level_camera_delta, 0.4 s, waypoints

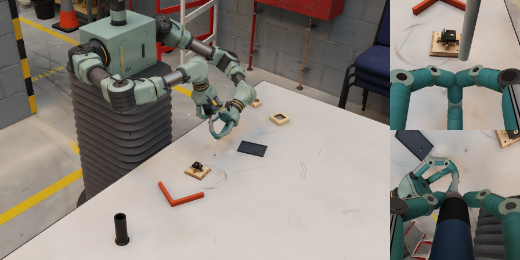R 67 971 1559, 21 93 30, -98 17 13, 24, tips 0 -21 145, 17 10 144, -17 10 145. L 99 1115 1598, -55 47 -69, -79 -55 27, 0, tips 0 7 133, 6 -4 133, -6 -3 134. Base. Camera 1204, 1 56 83, 100 -2 0

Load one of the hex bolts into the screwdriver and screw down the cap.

R500502501500500500485t498518491i482490489m526484482 L499500500491508489500t500492495i490506492m510506492 B500500500
